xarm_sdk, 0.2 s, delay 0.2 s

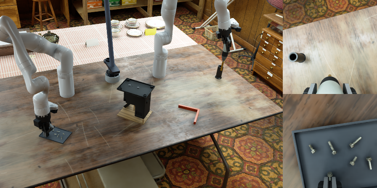R 408 -527 28, 0 0 -100, 80 60 0, 2. L 358 623 324, 8 29 -95, 96 -27 0, 36. Camera 1738 -633 1211, -73 36 -58, 41 91 5
right.set_servo_cartesian([408.2, -527.0, 28.0, -179.9, 0.0, 127.2])
right.set_gripper_position(17)
left.set_servo_cartesian([357.6, 622.7, 323.5, -179.7, -17.3, 74.2])
left.set_gripper_position(360)

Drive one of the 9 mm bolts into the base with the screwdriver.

right.set_servo_cartesian([407.9, -527.0, 25.1, -180.1, 0.0, 127.1])
right.set_gripper_position(0)
left.set_servo_cartesian([424.0, 545.9, 343.5, -179.7, -17.1, 61.8])
left.set_gripper_position(3)
